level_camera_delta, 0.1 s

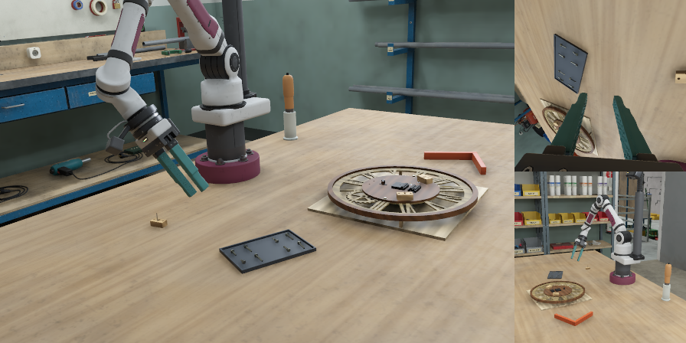R -138 329 919, 55 83 -8, -58 45 68, 39. Camera 428, -2 31 95, 100 6 0

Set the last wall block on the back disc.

R469514515512486509500
